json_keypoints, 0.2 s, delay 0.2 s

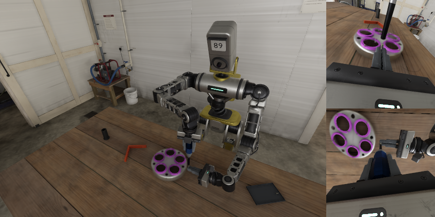R 484 -3 230, 0 0 -100, -25 97 0, 33. L 480 4 69, -3 -99 -16, -100 3 -1, 2. Base. Camera 1021 246 854, -68 -50 -54, -55 83 -7
{"right": {"points": [483.5, -2.9, 350.2, 490.3, -28.7, 230.3, 477.1, 23.0, 230.2]}, "left": {"points": [483.1, 122.8, 88.2, 468.8, 4.7, 68.7, 490.5, 4.1, 68.8]}, "base": [0.0, 0.0, 0.000]}

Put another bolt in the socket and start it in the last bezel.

{"right": {"points": [483.2, -3.0, 351.3, 488.7, -23.9, 231.3, 478.0, 18.0, 231.3]}, "left": {"points": [483.0, 128.2, 91.6, 469.6, 10.2, 71.6, 489.6, 9.6, 71.8]}, "base": [-0.1, 0.1, 0.000]}
